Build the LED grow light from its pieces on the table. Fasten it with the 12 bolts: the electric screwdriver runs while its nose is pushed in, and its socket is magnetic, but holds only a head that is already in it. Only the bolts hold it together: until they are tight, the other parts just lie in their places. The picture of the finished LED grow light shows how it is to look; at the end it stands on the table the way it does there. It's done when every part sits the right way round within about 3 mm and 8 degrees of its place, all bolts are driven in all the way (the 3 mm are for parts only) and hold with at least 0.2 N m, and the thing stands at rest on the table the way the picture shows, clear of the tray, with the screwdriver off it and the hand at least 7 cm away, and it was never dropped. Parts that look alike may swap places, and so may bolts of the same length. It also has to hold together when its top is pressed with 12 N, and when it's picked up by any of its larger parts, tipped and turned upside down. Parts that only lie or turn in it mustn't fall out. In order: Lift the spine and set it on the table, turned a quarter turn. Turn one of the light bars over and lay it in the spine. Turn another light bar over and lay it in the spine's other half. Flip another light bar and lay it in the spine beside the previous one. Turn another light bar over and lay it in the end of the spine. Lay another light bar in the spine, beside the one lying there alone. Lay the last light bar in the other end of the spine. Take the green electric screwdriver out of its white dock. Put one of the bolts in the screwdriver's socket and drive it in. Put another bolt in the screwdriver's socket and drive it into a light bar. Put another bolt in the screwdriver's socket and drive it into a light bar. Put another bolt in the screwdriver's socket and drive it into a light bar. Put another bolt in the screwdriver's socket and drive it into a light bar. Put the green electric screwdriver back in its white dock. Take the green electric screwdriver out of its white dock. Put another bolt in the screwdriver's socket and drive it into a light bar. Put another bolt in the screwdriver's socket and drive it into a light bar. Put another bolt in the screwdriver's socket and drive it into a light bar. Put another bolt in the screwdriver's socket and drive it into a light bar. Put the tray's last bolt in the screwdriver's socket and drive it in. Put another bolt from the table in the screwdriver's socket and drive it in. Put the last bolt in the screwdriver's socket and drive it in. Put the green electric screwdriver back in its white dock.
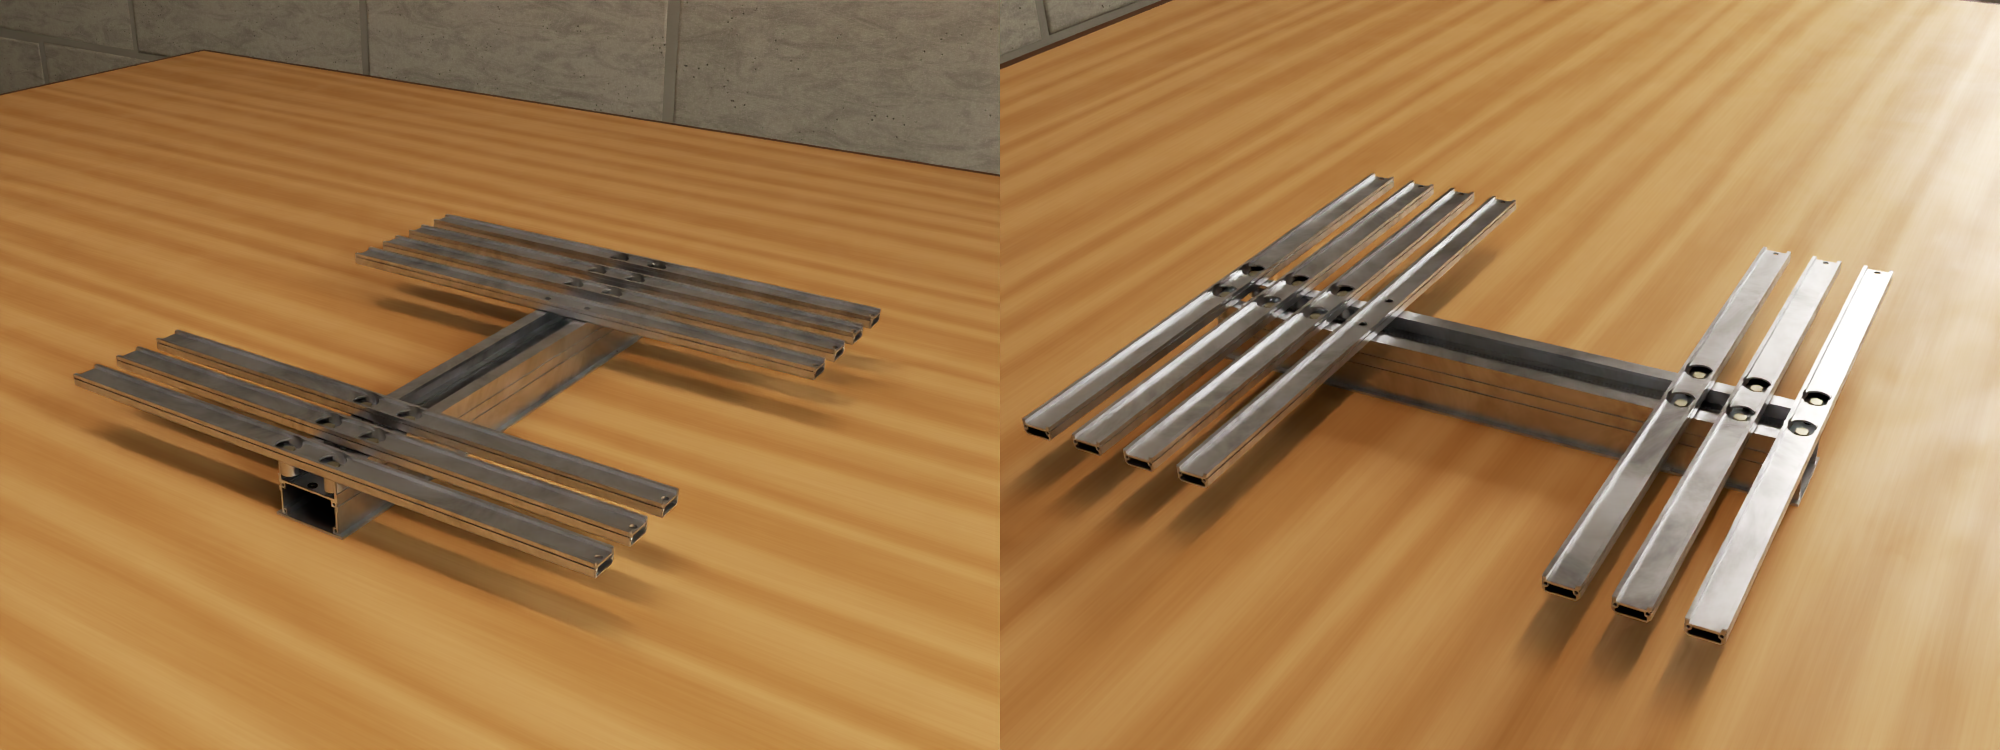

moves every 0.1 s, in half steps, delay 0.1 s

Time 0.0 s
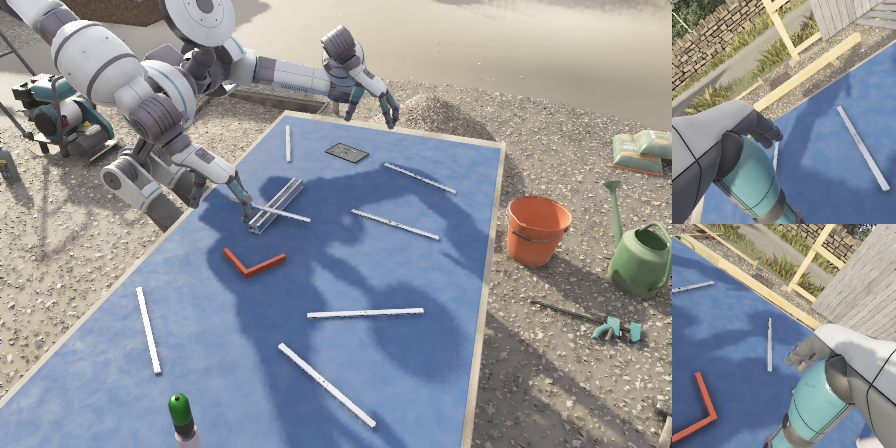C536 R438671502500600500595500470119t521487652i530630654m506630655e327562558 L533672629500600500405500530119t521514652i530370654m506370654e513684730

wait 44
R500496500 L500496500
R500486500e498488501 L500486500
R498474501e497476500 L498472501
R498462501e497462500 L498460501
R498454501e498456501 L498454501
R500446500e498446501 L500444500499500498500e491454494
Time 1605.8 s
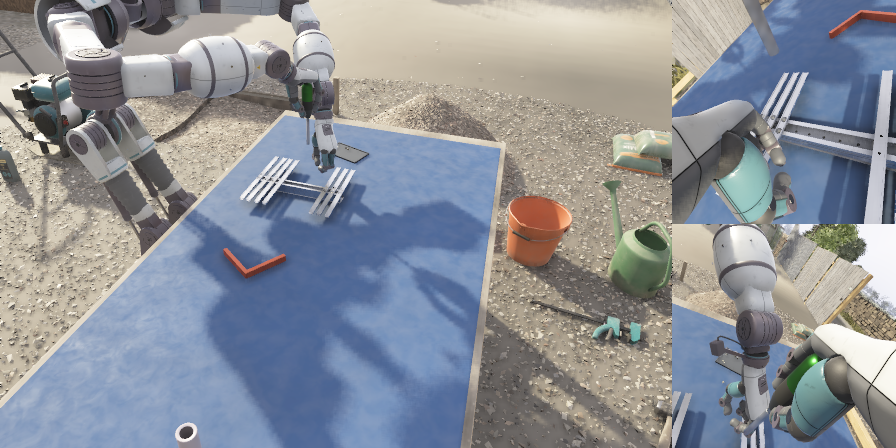C536 R490659623514598514561480576021t522535653i534577655m509576654e377602526 L493725648481598509443482580001t524458633i527426635m509446593e464613762

R548486490501492499500m500491496 L510510565523440511500e498488511
R531490493 L512508563523440511500
R514492497499498499500 L510508562520440508500
Rt503527491 L509510563520440505500e499496510
Re500494500 L509508566517438499500
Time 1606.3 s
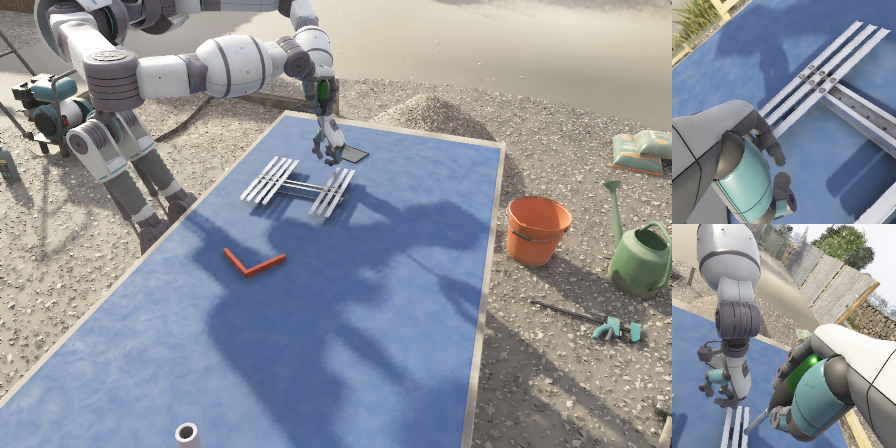C536 R495657622514598515559480578021t521535653i535577655m509576654e382604528 L496727664468594511413467536001t524458633i527426635m509446593e463611766

Rt503528491 L509506566515438495500
Ri496484494m499490496 L508506568512438490500
Rm499490495 L505510568510438487500
Ri497483494 L506510569509438484500e494508521
Rt504529490 L506508566509440484500
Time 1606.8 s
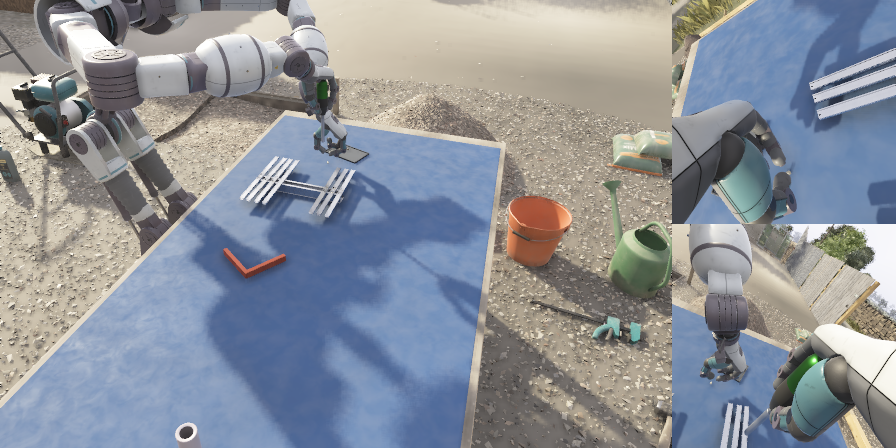C536 R495657622514598515559480578021t521535653i533577655m508576654e382604528 L498729680473596503404474488002t524458633i527425635m509446593e461612773

Rt504530490 L506510566511440483500
L505508565511438483500e496514504
R500498500m500489495 L505508565509438484500
L505508565509438484500
Rt504529490 L503512566511438486500e500520497
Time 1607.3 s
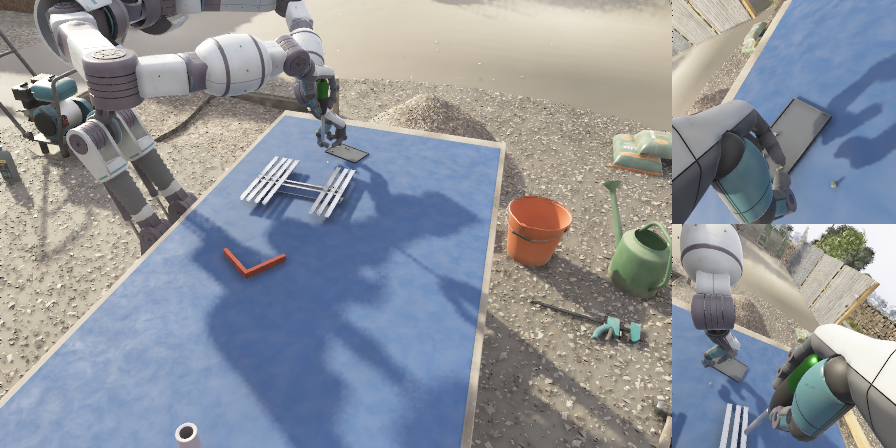C536 R495658622514598515559480578020t521536653i534577655m508576654e382604528 L501731698489599498425491434002t524458633i527425636m509446593e459616776

Rm500490495 L503510564511440483500
L505508556509444484500
L503508549508452488500e500518494
L504506537507464493500
L502506527505474494500
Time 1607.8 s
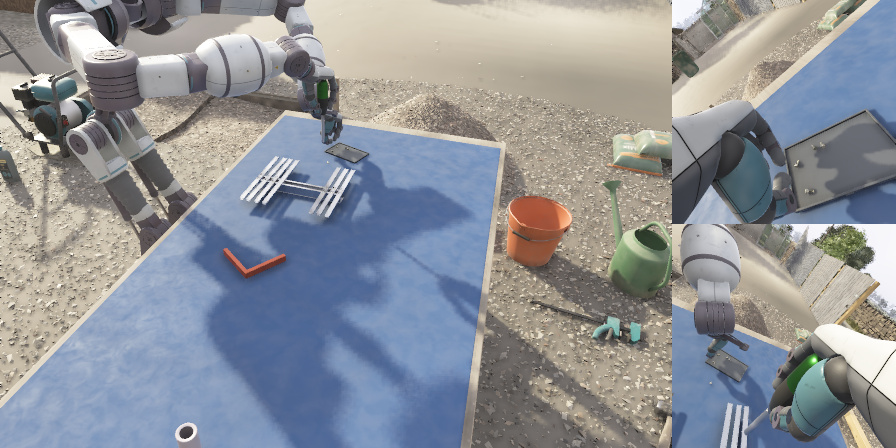C536 R495657622514598515559480578021t521536653i534577655m509576654e382604528 L502733710501600502457502410002t524458633i527425636m509446593e459620776

hold
L500500506503494500500
hold
L500500500
hold
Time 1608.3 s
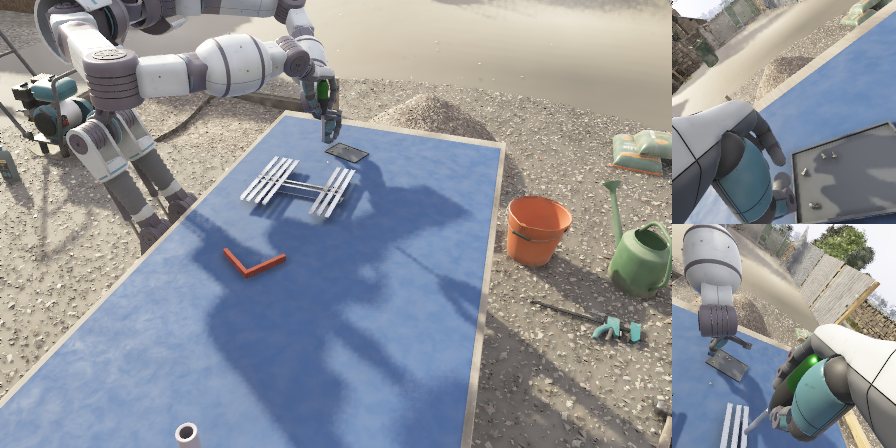C536 R495657622514598515559480578021t521536653i534577655m509576654e382604528 L503733712501600504462504408002t524458633i527425636m509446593e459621776

hold
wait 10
Ri496482493
hold
hold
Rt505530490
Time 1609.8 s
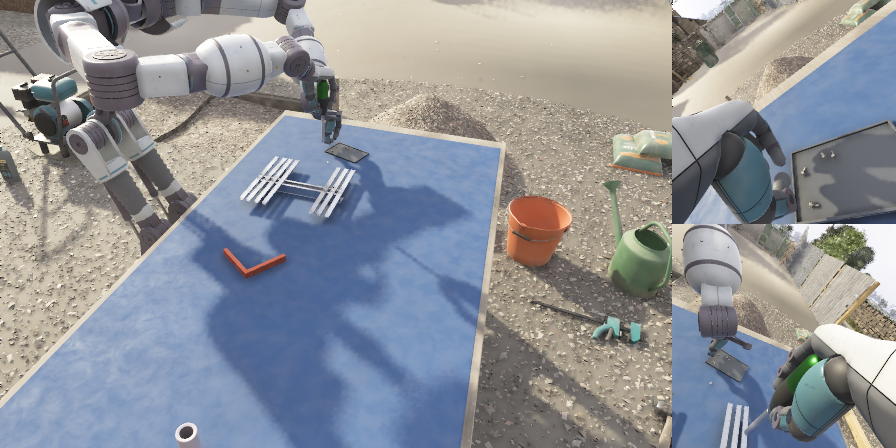C536 R495657622514598515559480578021t521536653i533577655m509576654e382604528 L502733712501600504461504408002t524458633i527425636m509446593e459621776

Rm500489495
hold
hold
hold
Rt504530490
hold
hold
Rm499490496
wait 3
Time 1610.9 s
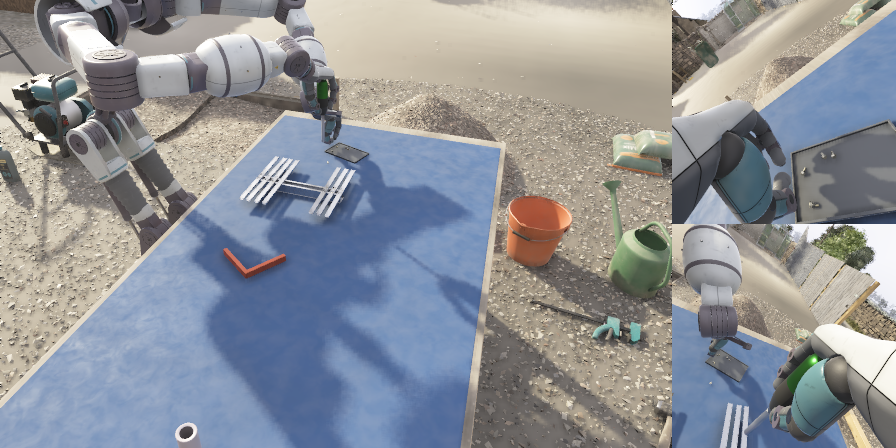C536 R495657622514598515559480578021t522536653i533577655m508576654e382604528 L502733712501600504461504408002t524458633i527425636m509446593e459621776

hold
hold
hold
hold
hold
Rt503530490
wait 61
L500500500
L503502500
L506504497
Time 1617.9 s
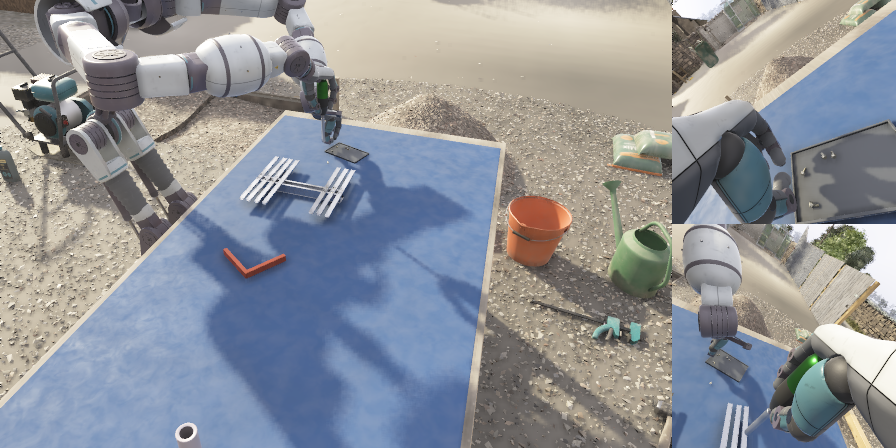C536 R495657622514598515559480578021t521536653i533577655m508576654e382604528 L503733712501600504461504408002t524458633i527425636m509446593e459621775

L508506497
L508506497499502499500
L508506497
L508506497
L510506495
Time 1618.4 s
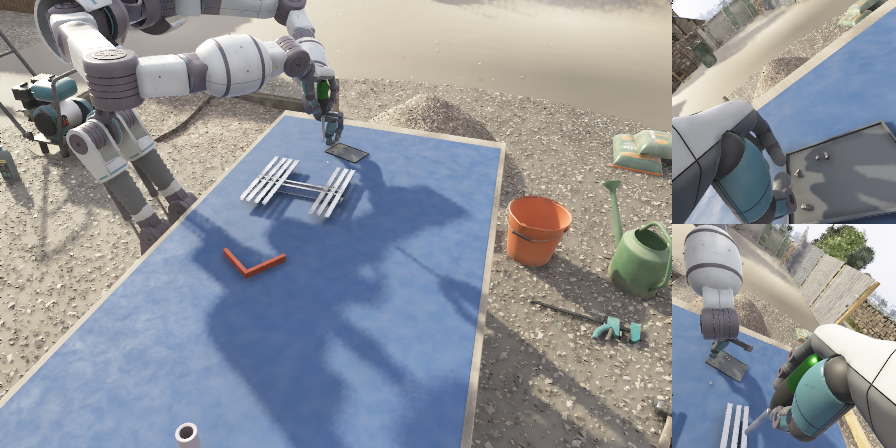C536 R495657622514598515559480578021t521536653i533577655m508576654e382604528 L505735711502600503461503408002t524458633i527425636m509446593e459622774

L511506497
L508508497
L507508498
L507508498
L504508498e503498491
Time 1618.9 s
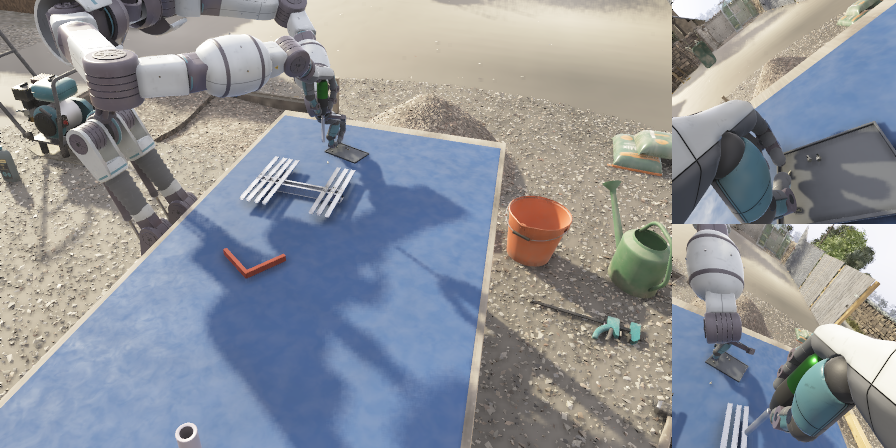C536 R495657622514598515559480578021t521536653i533577655m508576654e382604528 L507737710501600503461503408002t524458633i527425636m509446593e460623773

L501510499
hold
L500506500
L500504500
L500504500
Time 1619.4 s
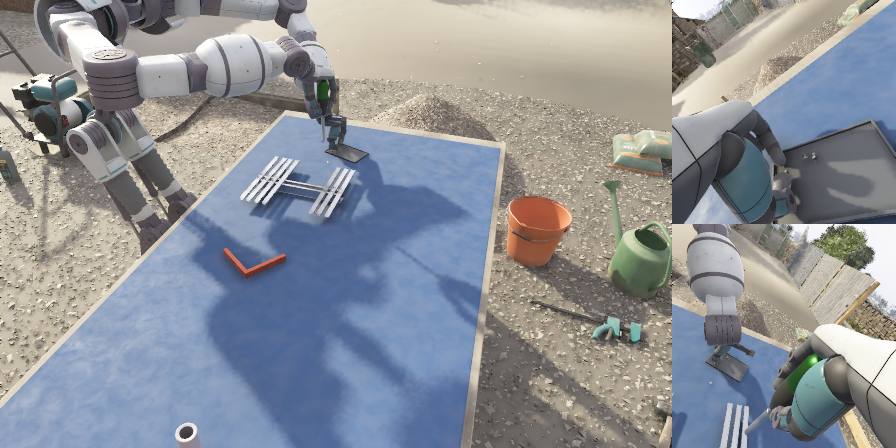C536 R495657622514598515559480578021t521536653i533577655m508576654e382604528 L507739710501600503461503408002t524458633i527425636m509446593e460624771

L500502500
L500504500
hold
L500500500
hold
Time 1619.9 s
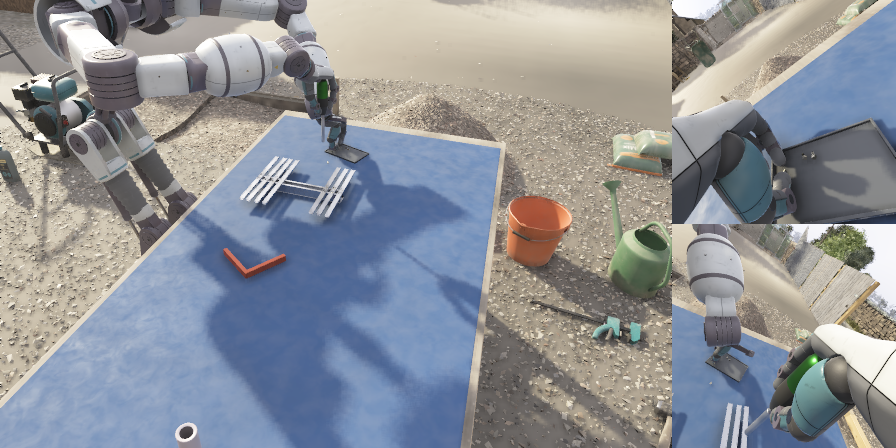C536 R495657622514598515559480578021t521536653i533577655m508576654e382604528 L507739710501600503461503408001t524458633i527425636m509446593e460624771

hold
hold
hold
hold
hold
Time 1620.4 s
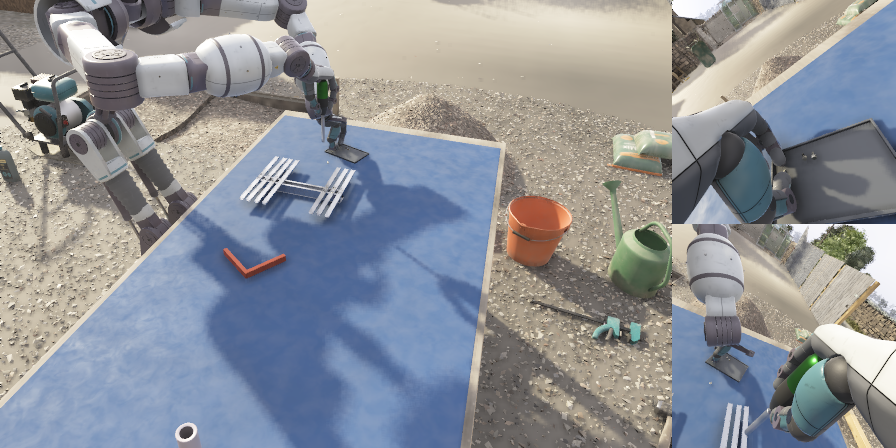C536 R495657622514598515559480578021t521536653i533577655m508576654e382604528 L508739710502600503461503408001t524458633i527425636m509446593e460624771

hold
hold
hold
hold
L500502500
Lt500496500i500504500
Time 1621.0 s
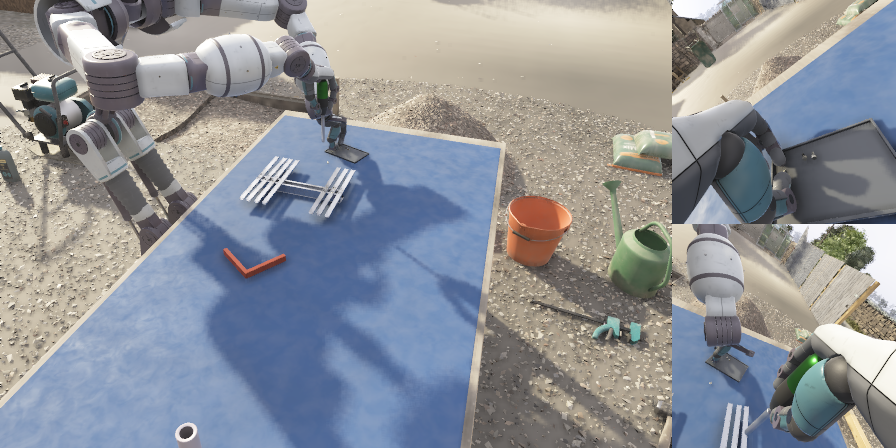C536 R495657622514598515559480578021t521536653i533577655m508576654e382604528 L508739710502600503461503408001t524458633i527425636m509446593e460624771

Lt500495500i500505500
Lt500495500i500505500
L500502500t500496500i501505500
Lt500497500i501505500
Lt500497500
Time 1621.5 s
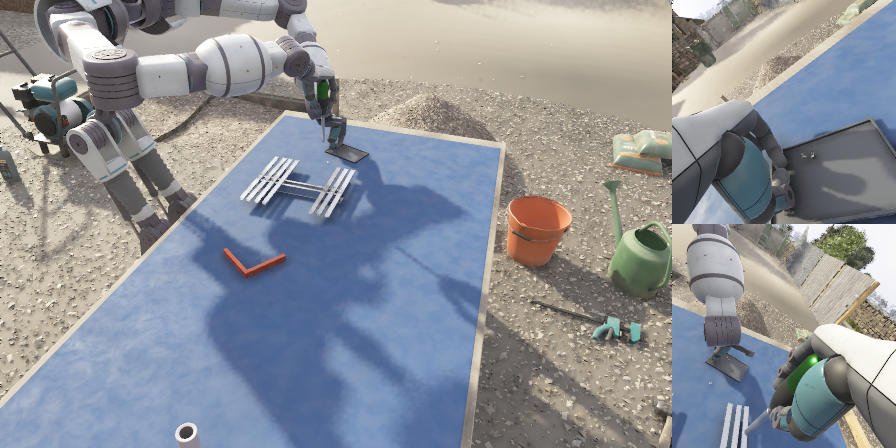C536 R495657622514598515559480578021t521536653i533577655m508576654e382604528 L508739710502600503461503408000t524451633i528433635m509446593e460624771

Lt500499499i500501499m500500499
Lt500498499i500502499m500500497
Lm500500496
Lm500500496
Lm500500497
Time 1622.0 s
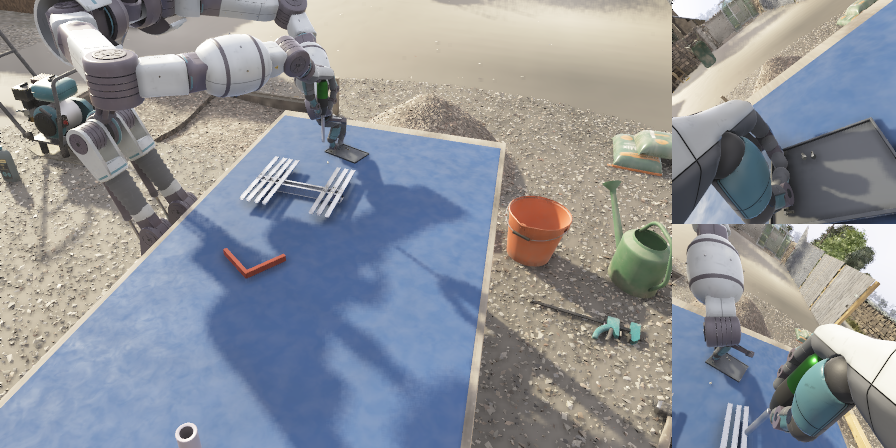C536 R495657622514598515559480578021t521536653i533577655m508576654e382604528 L508739710502600503461503408000t524451633i528434635m509446589e460624771

Lm500500497
hold
hold
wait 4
Li500501499m500500501
Ri498482494 Lt500500499i500499500m500500503
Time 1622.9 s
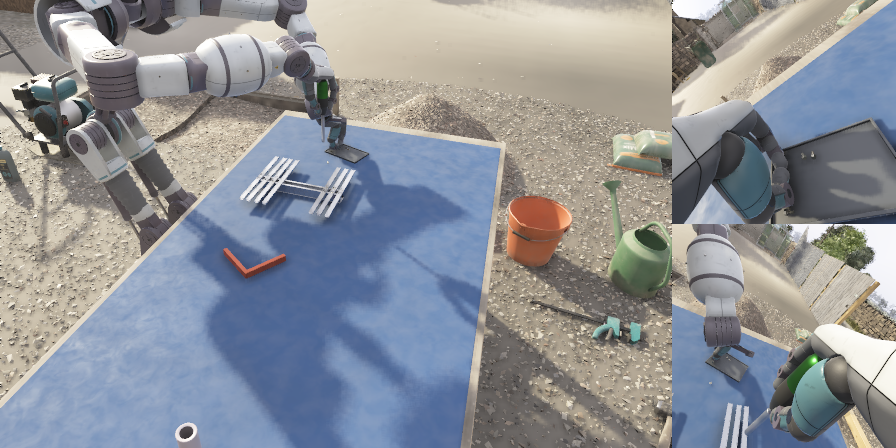C536 R495657622514598515559480578021t521536653i533577655m508576654e382604528 L508739710502600503461503408000t524451633i528434635m509446587e460624771

Lt500501500i500498500m500501504
Lt500505500i499495500m500501504
Rt503529490 Lt500505500i499494500m499499503
Ri496483494
Rt503528491 Lm500499501
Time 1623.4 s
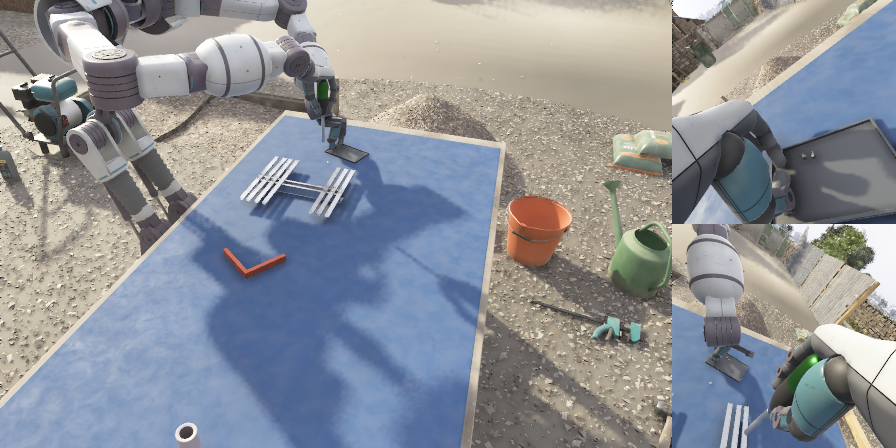C536 R495657622514598515559480578020t521536653i535577655m508577654e382604528 L508739710502600503461503408000t524456633i527428635m508446592e460624771

Rm500490496
Rt504528491
hold
hold
Rt504527491
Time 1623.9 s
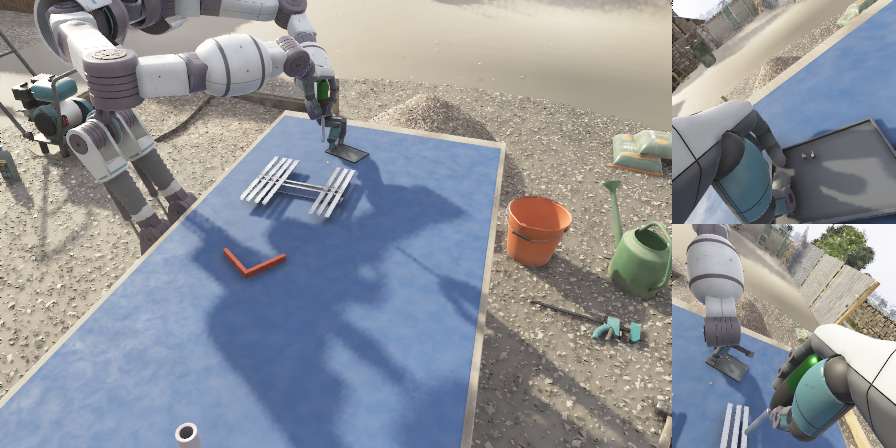C536 R495657622514598515559480578021t521536653i534577655m509577654e382604528 L508739710502600503461503408000t524456633i527427635m509445592e460624771

Ri497484494
Li500500501
hold
Rt504528491i497483494
hold
Li500499500
hold
L500500500
L500498500
L500496500
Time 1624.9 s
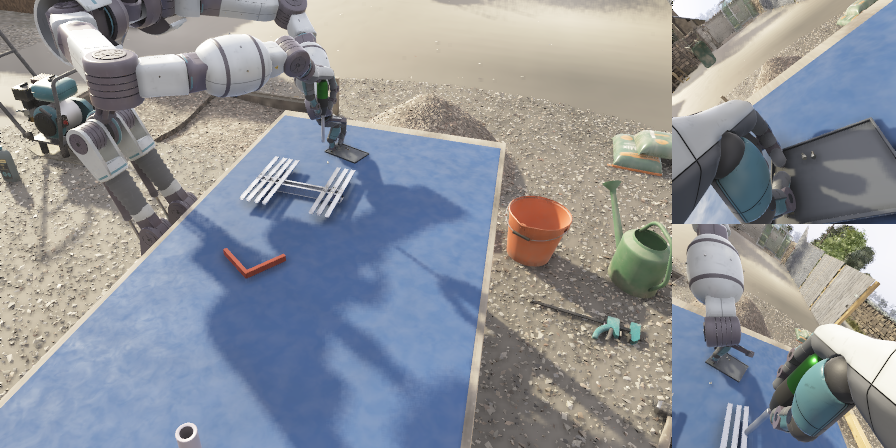C536 R495657622514598515559480578021t521536653i534577655m509577654e382604528 L508739710502600503461503408000t524457633i527427635m509445592e460624771

L500494500
L499490501m500500501
L496488502
L492486503
L487484505i500501500
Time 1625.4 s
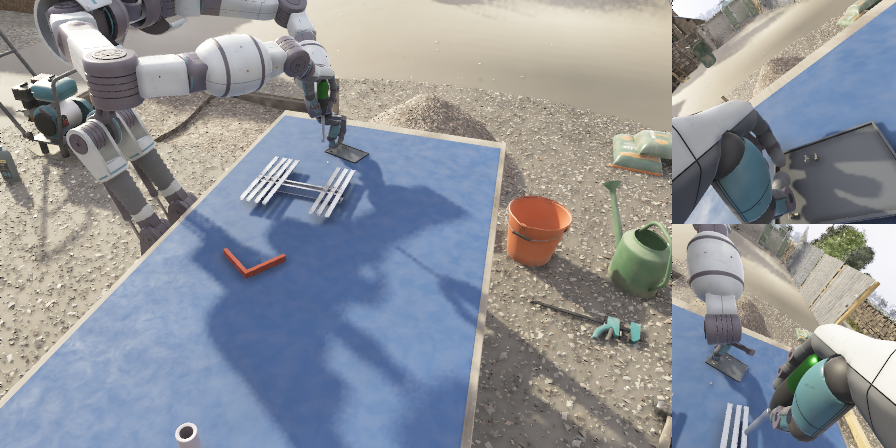C536 R495657622514598515559480578021t521536653i534577655m509577654e382604528 L507736710502600503461503408000t524457633i527427636m509446593e460623773

L482484508
L480486509
L482490508
L489492506
hold
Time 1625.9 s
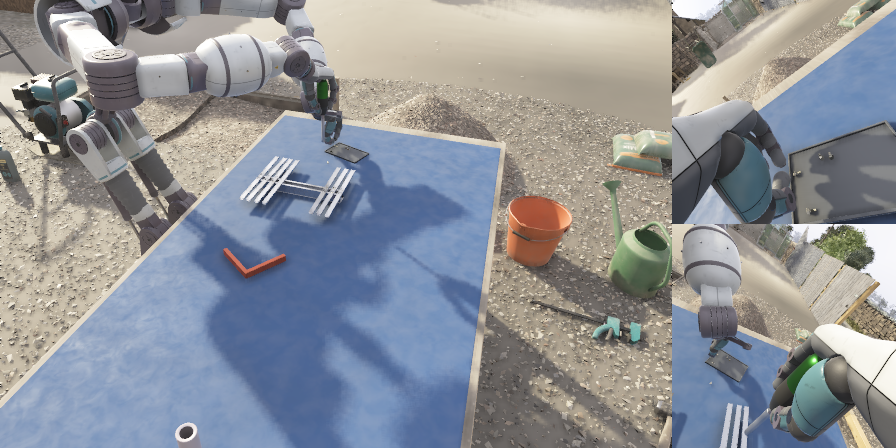C536 R495657622514598515559480578021t521536653i534577655m509577654e382604528 L503733712502600503461503408000t524457633i527427635m509446593e458621776

L499498501
hold
hold
L499500501
Rt505528491
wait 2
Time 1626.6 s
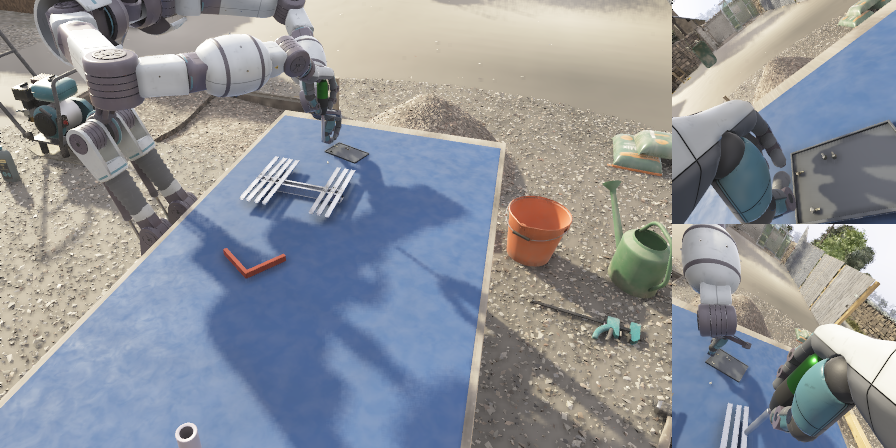C536 R495657622514598515559480578021t521536653i534577655m509577654e382604528 L503733712502600503461503408000t524457633i527427635m509446593e458621777

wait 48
L500500500500502500500
L501502499500506500500
L504504498500510500500
L507506498500514500500e501494499
L508508497500516500500
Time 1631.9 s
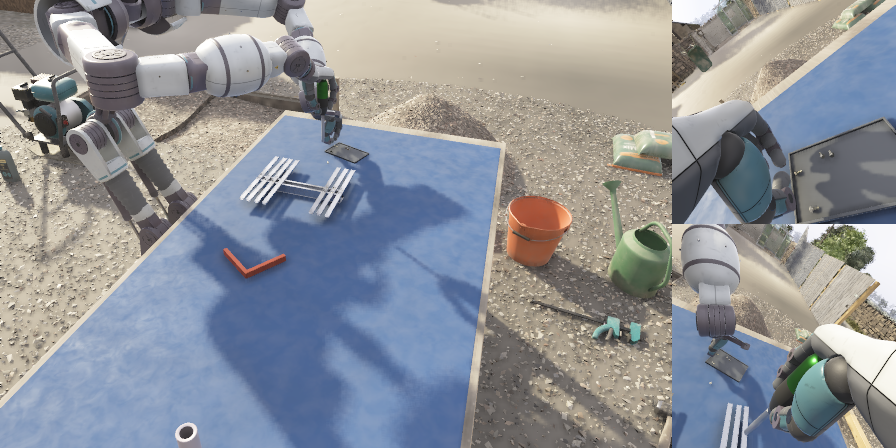C536 R495657622514598515559480578021t521536653i534577655m509576654e382604528 L503734712502600503455504411000t524457633i527427635m509446593e458621777

L510506495500516500500
L508508497500514500500
L510508498499514499500
L507508498499514499500
L507508498500514500500
